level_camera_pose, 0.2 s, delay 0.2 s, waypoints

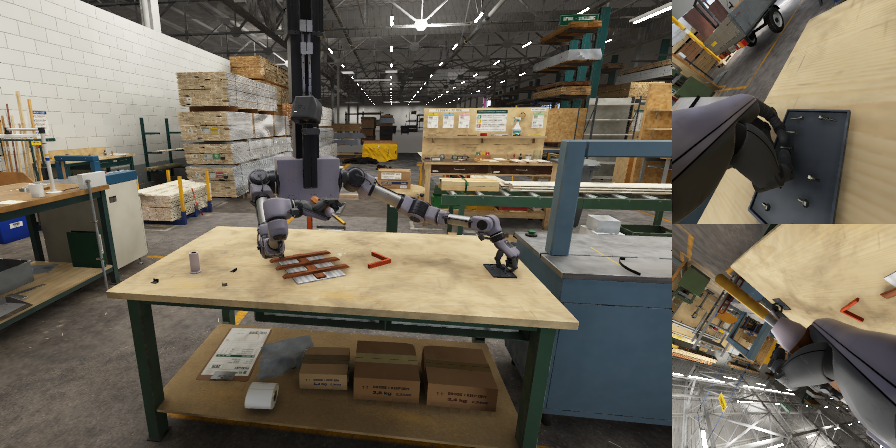R 10 235 1244, 77 -60 21, 53 79 32, 0, tips 35 63 104, 21 37 69, 5 36 69, -11 31 65, -25 29 62. L 741 620 1513, 0 100 0, -65 0 76, 1, tips 16 -35 108, 22 -58 110, 5 -44 74, -11 -40 66, -27 -38 59. Base. Camera 1384, 0 26 97, 100 0 0
R503559561577440521553579532000t500500500i500500500m500500500r500500500l500500500 L685655628500600500435500576001t500500500i500500500m500500500r500500500l500500500 B500500500

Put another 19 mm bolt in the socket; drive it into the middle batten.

R503559561578440521552579531000t499503499i500507487m501510490r499509488l499509487 L685655628500600500437500577000t500499500l500500499
